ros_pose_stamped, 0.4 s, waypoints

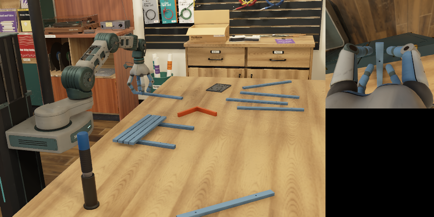R 209 667 784, 0 0 -100, 85 53 0, 58, tips 0 -38 158, 38 0 158, 0 39 158, -38 0 158. Base. Camera 1007 -1332 1400, -30 90 -32, 95 30 -5
pose: {position: {x: 0.2092, y: 0.6669, z: 0.7838}, orientation: {x: -0.484, y: -0.875, z: -0.001, w: 0.000}}
gripper: {position: 0.0577}
thumb: {thumb_x: 0.0000, thumb_y: -0.0382, thumb_z: 0.1576}
index: {index_x: 0.0381, index_y: 0.0000, index_z: 0.1576}
middle: {middle_x: 0.0000, middle_y: 0.0386, middle_z: 0.1575}
ring: {ring_x: -0.0381, ring_y: 0.0000, ring_z: 0.1577}
base: {forward: 0.0000, left: 0.0000, turn_left: 0.000}

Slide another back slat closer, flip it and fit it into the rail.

pose: {position: {x: 0.1951, y: 0.6696, z: 0.7757}, orientation: {x: -0.484, y: -0.875, z: -0.001, w: 0.001}}
gripper: {position: 0.0578}
index: {index_x: 0.0382, index_y: 0.0000, index_z: 0.1576}
middle: {middle_x: 0.0000, middle_y: 0.0387, middle_z: 0.1575}
ring: {ring_x: -0.0382, ring_y: 0.0000, ring_z: 0.1576}
base: {forward: 0.0000, left: 0.0001, turn_left: 0.000}
